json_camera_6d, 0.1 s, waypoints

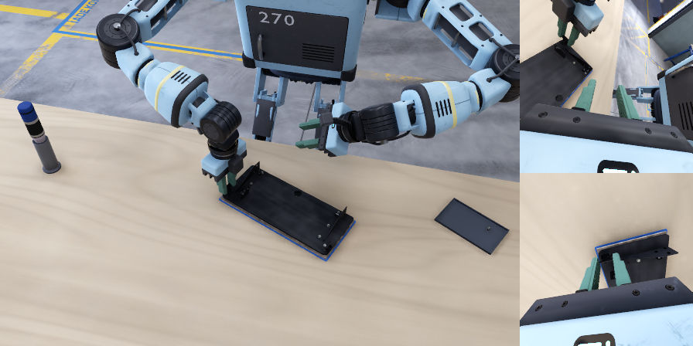R -81 30 1229, 2 68 74, 60 -60 53, 24. L 104 -90 1177, -70 8 71, 21 -93 31, 38. Base. Camera 959, 1 -69 -72
{"right": {"position": [-0.081, 0.030, 1.229], "rotation": [-0.798, -0.434, 0.418, 0.603, -0.595, 0.532], "gripper": 0.024}, "left": {"position": [0.104, -0.090, 1.177], "rotation": [-0.680, -0.361, -0.638, 0.206, -0.929, 0.307], "gripper": 0.038}, "base": [0.000, 0.000, 0.000]}

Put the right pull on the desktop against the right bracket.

{"right": {"position": [-0.083, 0.031, 1.233], "rotation": [-0.798, -0.427, 0.425, 0.602, -0.598, 0.530], "gripper": 0.018}, "left": {"position": [0.104, -0.090, 1.178], "rotation": [-0.682, -0.364, -0.635, 0.209, -0.928, 0.308], "gripper": 0.038}, "base": [0.000, 0.000, 0.000]}
